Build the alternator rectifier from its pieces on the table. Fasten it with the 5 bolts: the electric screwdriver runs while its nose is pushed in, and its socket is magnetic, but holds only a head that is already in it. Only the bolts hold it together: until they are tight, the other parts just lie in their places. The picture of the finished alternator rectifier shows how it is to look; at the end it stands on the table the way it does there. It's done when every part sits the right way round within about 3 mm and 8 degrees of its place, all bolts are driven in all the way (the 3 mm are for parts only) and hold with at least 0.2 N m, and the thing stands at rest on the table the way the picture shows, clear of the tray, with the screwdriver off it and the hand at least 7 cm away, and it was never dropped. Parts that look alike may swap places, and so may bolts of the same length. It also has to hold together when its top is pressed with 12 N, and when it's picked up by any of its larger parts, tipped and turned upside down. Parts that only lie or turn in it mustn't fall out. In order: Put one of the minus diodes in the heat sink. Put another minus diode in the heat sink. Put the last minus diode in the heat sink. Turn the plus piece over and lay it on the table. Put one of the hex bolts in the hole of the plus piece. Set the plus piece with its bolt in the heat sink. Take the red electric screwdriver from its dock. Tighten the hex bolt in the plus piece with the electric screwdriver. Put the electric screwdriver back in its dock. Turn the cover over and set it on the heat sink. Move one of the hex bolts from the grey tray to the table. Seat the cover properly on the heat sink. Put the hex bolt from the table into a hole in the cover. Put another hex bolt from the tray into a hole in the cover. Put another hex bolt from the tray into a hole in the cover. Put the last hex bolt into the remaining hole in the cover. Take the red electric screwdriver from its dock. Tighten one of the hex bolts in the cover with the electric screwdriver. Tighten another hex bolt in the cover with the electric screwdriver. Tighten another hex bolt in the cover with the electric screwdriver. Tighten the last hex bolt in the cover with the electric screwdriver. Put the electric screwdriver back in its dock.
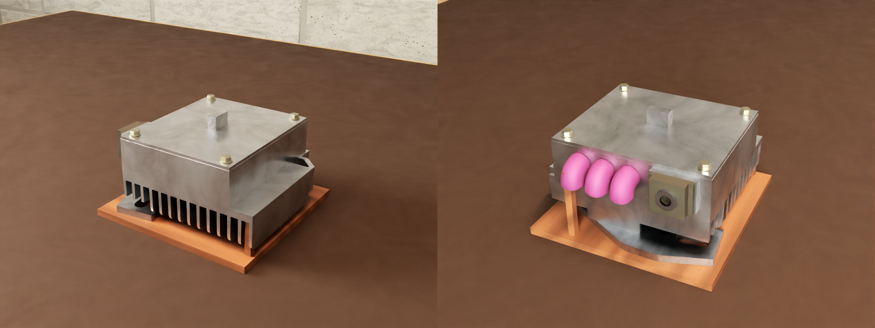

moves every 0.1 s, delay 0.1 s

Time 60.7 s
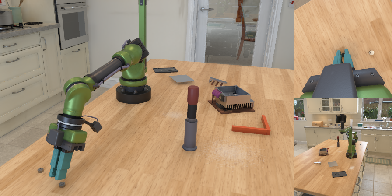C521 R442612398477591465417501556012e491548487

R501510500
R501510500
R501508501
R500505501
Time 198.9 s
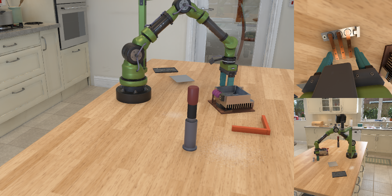C521 R604618590500600500518500402070e541516584

hold
hold
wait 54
R500498500
R500496500
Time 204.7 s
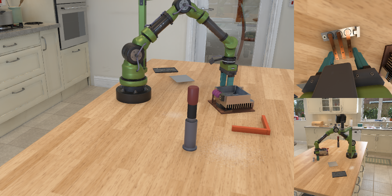C521 R604618590500600500518500402063e541516584

R500493500
R500491500e495496504
R499489502499498500500
R496489504499494501492
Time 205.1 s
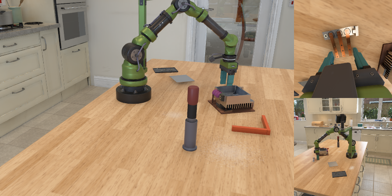C521 R604615590500600500518500402063e540515584

R492492508500489502500
R489496511500484503500
R485497515500479504500
R482497518500476504500
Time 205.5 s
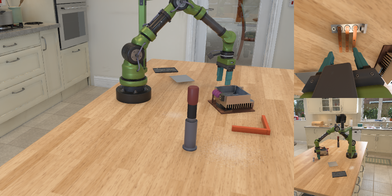C521 R600612594496600499537501407059e537513585

R482498518500475504492
R483499517500475505500
R483499518500474505492
R483499519500473504500
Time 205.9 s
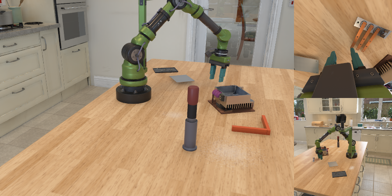C521 R592611602491600497569504427040e536511585

R482499520501473504492
R481498521501473505500
R481498521501473505492
R481498520502473504500
